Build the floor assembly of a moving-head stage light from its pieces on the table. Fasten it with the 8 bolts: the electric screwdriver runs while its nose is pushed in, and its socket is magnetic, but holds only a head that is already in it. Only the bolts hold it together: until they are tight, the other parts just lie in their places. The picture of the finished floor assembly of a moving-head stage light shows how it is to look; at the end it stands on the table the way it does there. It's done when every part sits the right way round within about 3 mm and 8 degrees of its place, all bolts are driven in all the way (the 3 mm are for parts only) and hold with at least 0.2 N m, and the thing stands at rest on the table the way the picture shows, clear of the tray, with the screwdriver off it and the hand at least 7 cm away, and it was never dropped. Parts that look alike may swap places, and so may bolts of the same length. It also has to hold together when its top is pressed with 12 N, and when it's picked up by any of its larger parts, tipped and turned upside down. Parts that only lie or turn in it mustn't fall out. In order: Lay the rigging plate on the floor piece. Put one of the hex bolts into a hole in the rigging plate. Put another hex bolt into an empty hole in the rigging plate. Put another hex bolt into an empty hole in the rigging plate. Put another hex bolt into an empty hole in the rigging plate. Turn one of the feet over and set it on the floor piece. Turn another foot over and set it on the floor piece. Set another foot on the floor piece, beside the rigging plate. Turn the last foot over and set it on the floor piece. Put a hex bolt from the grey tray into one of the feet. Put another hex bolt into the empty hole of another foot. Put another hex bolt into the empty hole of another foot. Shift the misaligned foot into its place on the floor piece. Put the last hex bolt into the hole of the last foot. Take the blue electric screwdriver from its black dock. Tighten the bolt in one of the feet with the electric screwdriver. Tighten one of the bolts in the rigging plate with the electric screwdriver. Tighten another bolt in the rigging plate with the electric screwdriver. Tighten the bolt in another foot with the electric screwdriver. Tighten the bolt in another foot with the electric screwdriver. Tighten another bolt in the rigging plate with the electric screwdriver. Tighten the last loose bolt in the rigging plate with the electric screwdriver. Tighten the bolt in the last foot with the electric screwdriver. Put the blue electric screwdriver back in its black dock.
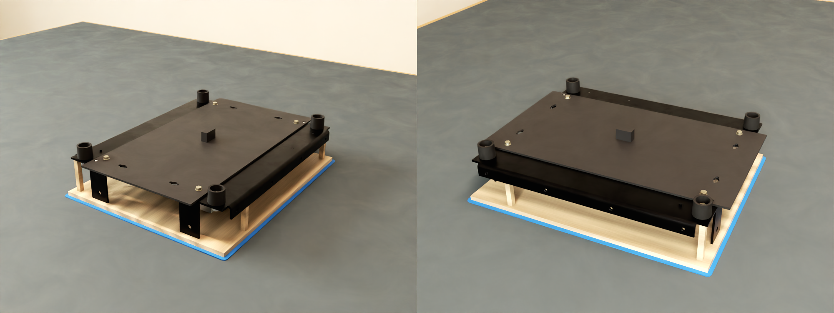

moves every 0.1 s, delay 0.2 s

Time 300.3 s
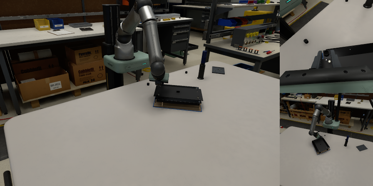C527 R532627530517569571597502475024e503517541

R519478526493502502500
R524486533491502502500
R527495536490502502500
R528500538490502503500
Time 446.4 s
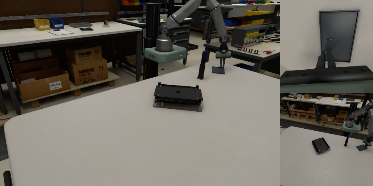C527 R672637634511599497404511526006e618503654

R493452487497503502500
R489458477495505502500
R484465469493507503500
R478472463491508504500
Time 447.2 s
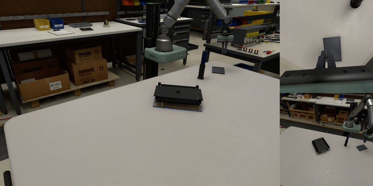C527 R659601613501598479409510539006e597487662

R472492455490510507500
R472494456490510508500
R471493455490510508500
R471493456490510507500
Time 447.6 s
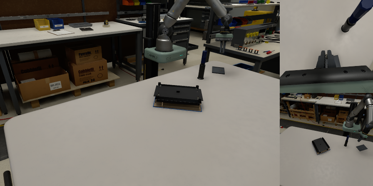C527 R648597596489594468414508550006e599488662

R471494456490509508500
R471496455491509509500
R471497455491510509500
R471497456492510509500e523519488
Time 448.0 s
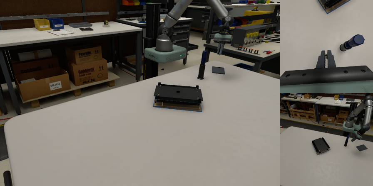C527 R635594576473586457421506561006e604491659

R471497456492509509500
R471498455492509509500
R472498456492509509500
R472499457493509510500
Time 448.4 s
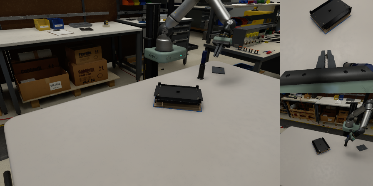C527 R620593554453574452432503573006e615502649

R473502458493509510500
R472503458493509510500e518536471
R472504459494509511500
R472509461495508511500
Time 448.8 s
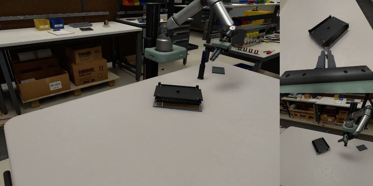C527 R609593537438563453441502581006e621512640

R472515462495508510500
R476524467495507508500
R482533473496505507500
R489539483498503505500
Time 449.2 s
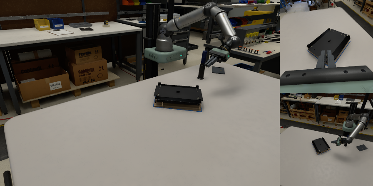C527 R596597520422548458453500588006e626530625

R495542491499501503500
R499535497
R499525499500500500500
R499513500
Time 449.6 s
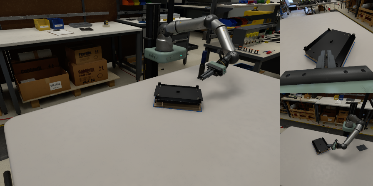C527 R590615512417539461458500591006e627551613

hold
hold
hold
hold
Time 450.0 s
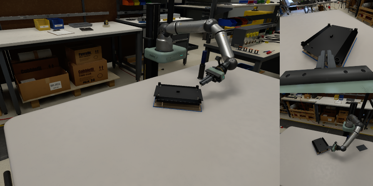C527 R590620512417540461458500591006e626553612

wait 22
R498500505e504499506
R495500513500500499500
R493501517499500499500
R492503516
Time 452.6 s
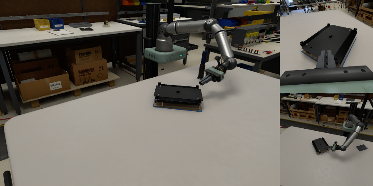C527 R589620513417540461458500591006e627552613

R494506511
R498508505
R500507501
R500504499
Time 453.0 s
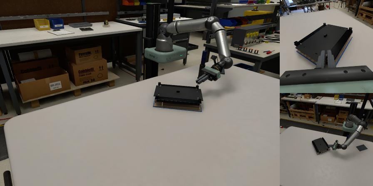C527 R587622519417540461458501591006e630549618

R500502499
R500502500
hold
R500501500
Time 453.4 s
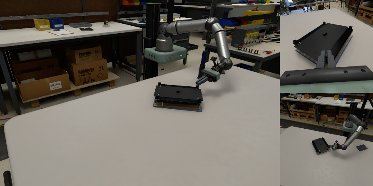C527 R587624519417540461458501591006e630551618

R500501499
R499501499
hold
R499500500499500501500
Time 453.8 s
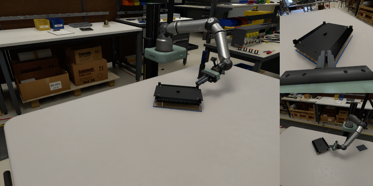C527 R587624519417540461458501591006e630551617

R500500500498500504500
R501500500496500508500
R501501500495500510500
R502501501495500510500
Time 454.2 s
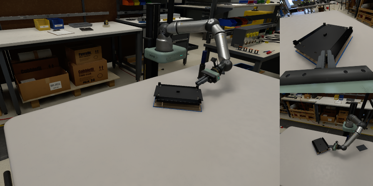C527 R586624519415536460458501591006e631553618

R502501501495500510500
R501501501496500508500
R500501500497500505500
R500500500
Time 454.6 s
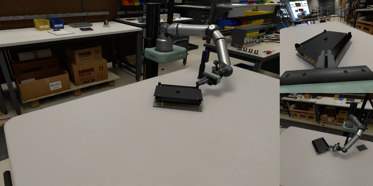C527 R587624519411519458458501591006e634563620

R501500500500500501500
hold
hold
hold
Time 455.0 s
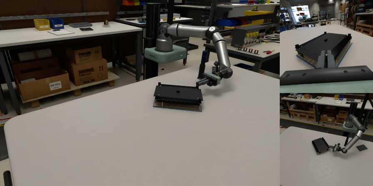C527 R587624519410515458458501591006e634567620

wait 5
R500500500500500500514
R500500500500500500507
hold
hold
hold
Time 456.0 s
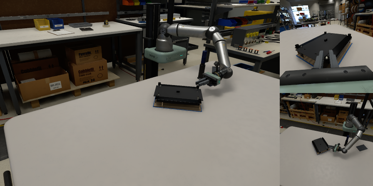C527 R587624519411515458458501591013e634567620

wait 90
R500499500500500500514
R501499499
R502499498
hold
hold
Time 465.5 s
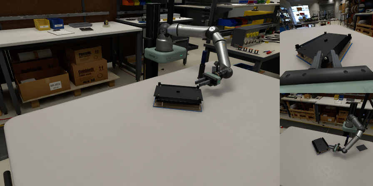C527 R588624519411515458458501591027e634567620

R499500500
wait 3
R500501500
R500504500
R500506500
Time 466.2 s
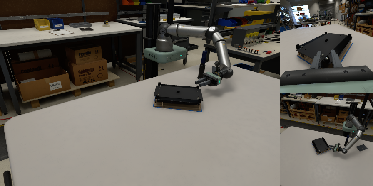C527 R588624519411515458458501591027e634567620

R500506500
R500505500
hold
hold
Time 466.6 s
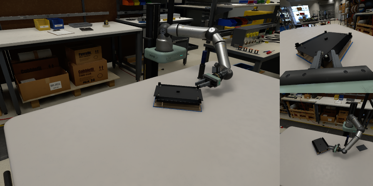C527 R588627519410515458458501591027e634569619

R500500500500500500473
hold
hold
hold
hold
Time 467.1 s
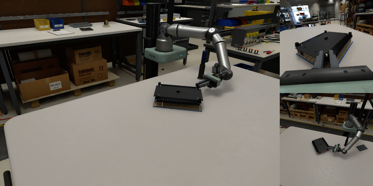C527 R588627519410515458458501591016e634569619

hold
hold
hold
hold
hold
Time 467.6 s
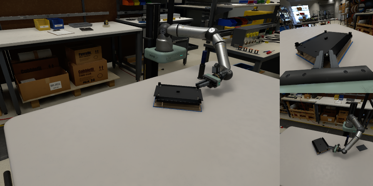C527 R588627519410515458458501591016e634569619

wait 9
R499499500
R498499500
R498500500
hold
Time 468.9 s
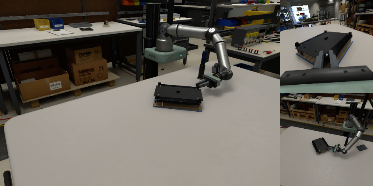C527 R588627519410515458458501591016e634569619

R498500500
R498500501
hold
hold
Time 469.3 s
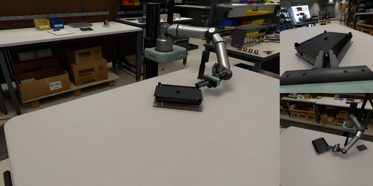C527 R587627519410515458458501591016e634569619

hold
hold
hold
hold
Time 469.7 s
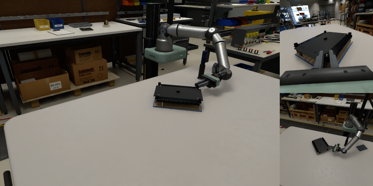C527 R587627519410515458458501591016e634569619

hold
hold
hold
hold
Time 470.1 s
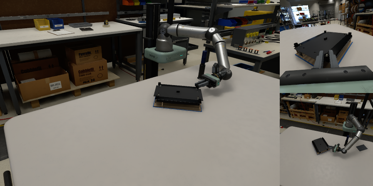C527 R587627519410515458458501591016e634569619

hold
hold
hold
hold
